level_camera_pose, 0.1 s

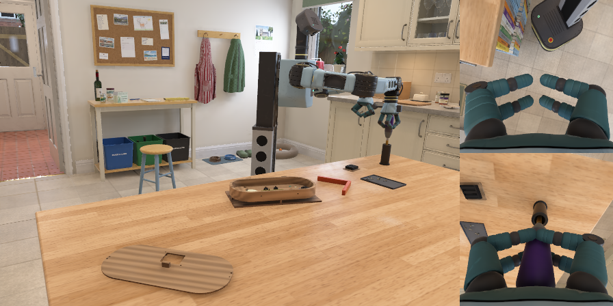R 762 302 1678, 0 100 -9, 76 5 65, 0, tips 19 -7 105, 19 7 104, -19 11 107, -19 -11 107. L 766 298 2054, -24 94 -24, -72 0 70, 8, tips 19 12 109, 19 -12 109, -19 -12 109, -19 12 109. Base. Camera 1228, 1 25 97, 100 -2 0
R691575669500600491576505565000t500500500i500500500m500500500r500500500 L692575764476594476428500570008t500500500i500500500m500500500r500500500 B500500500

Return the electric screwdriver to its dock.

R691581670501600491576505565000t500504497i500494496m500489492r500511491 L692574764
